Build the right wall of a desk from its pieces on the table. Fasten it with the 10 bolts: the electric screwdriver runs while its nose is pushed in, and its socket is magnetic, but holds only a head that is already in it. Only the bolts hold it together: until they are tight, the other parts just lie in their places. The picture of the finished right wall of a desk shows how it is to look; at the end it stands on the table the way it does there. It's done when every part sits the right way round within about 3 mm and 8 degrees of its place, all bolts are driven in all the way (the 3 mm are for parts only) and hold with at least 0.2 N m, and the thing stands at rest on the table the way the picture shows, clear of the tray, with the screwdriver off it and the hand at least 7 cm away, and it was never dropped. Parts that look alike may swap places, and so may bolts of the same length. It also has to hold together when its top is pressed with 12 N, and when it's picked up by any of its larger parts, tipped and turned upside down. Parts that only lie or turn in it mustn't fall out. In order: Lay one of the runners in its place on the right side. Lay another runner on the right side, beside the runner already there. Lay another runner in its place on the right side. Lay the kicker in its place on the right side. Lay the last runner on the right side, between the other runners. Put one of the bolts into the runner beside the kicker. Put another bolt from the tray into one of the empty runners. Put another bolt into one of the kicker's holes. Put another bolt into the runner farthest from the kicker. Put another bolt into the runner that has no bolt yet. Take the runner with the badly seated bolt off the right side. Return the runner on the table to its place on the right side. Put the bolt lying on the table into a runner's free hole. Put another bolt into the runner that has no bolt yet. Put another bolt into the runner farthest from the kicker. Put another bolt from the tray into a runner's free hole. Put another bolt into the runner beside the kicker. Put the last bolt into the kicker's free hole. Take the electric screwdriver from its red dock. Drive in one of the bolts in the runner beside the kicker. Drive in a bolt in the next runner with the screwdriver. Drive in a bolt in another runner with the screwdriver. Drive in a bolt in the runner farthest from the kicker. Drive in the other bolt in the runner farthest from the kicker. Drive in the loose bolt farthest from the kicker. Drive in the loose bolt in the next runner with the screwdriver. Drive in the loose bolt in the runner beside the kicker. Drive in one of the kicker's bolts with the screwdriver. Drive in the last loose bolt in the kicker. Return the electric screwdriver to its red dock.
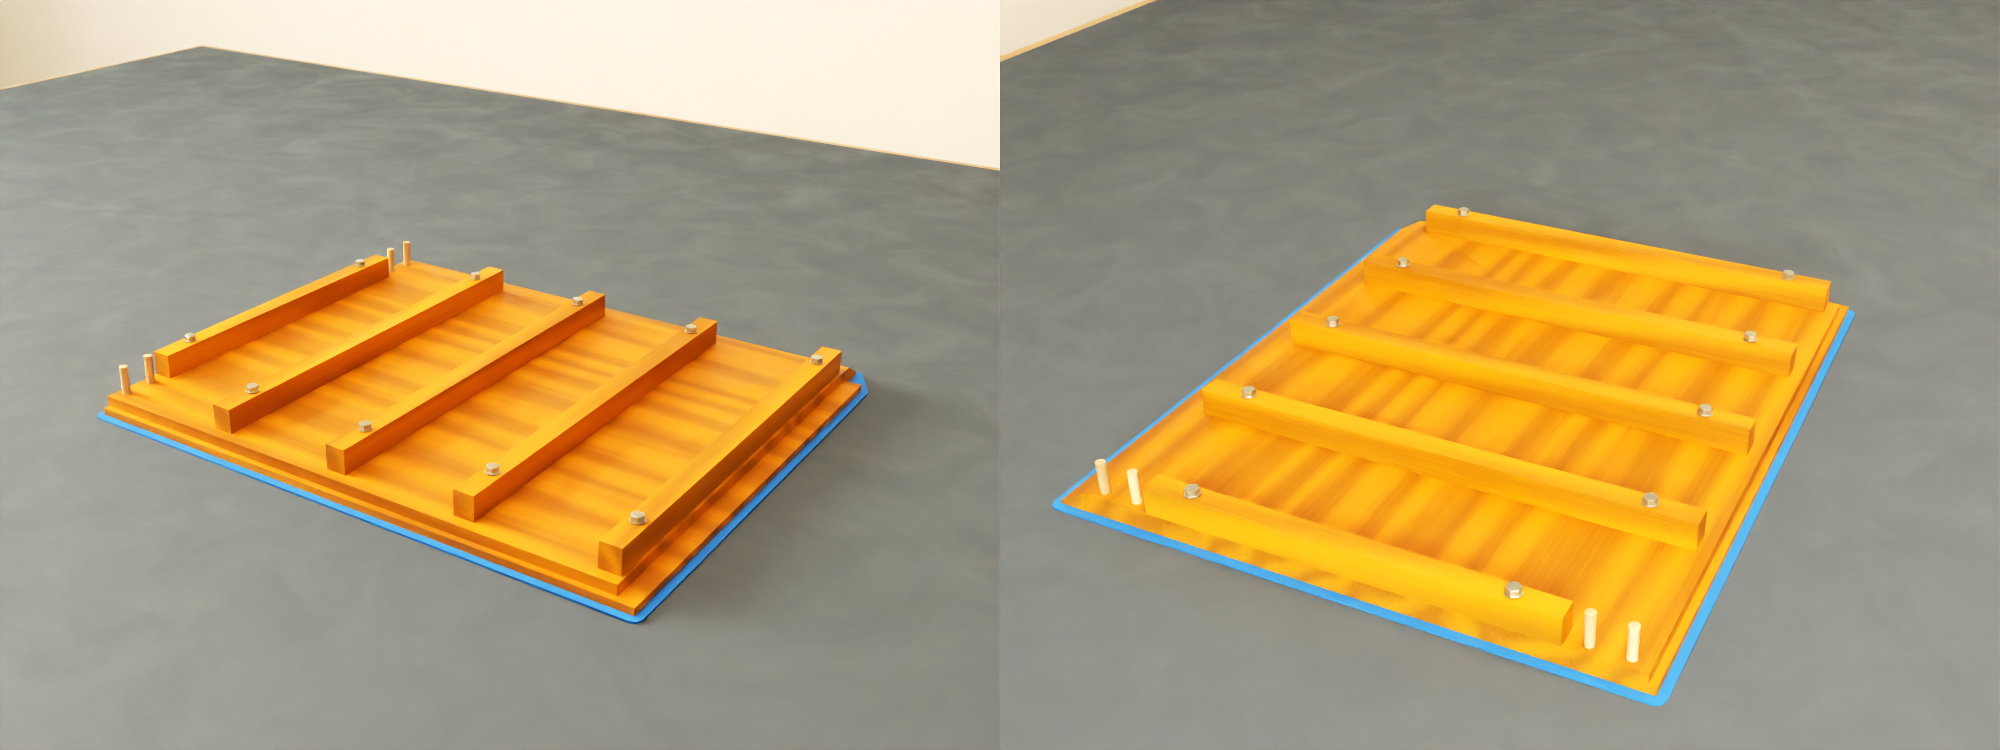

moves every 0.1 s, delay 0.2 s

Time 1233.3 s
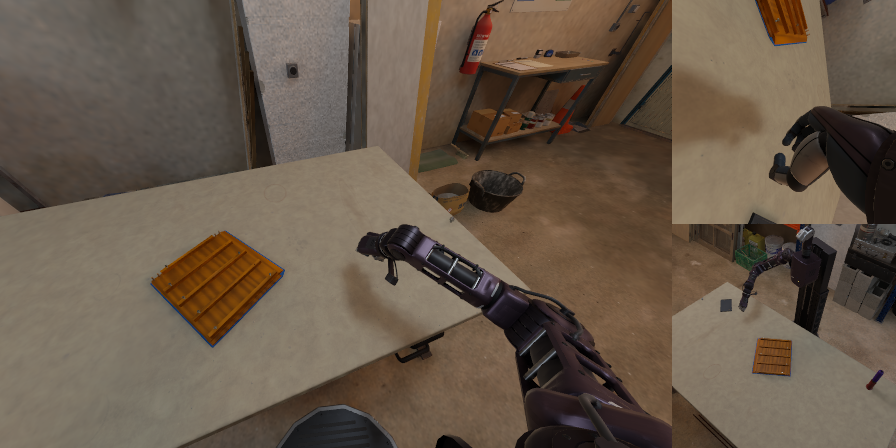C545 R529639350527591532413509549006t515526591i515552591m506536562r492534555l482533550e586599281 E495545

B516443500
B515446500
B514451500
B512459499
B510467500
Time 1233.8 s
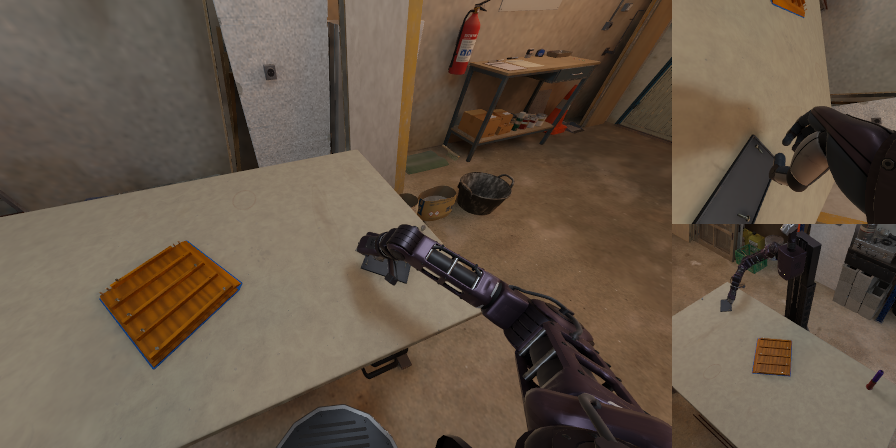C546 R528639350527591532413509549006t515526591i515552591m506536562r492534555l482533550e585599281 E495545

B507476500
B504486500
hold
hold
hold
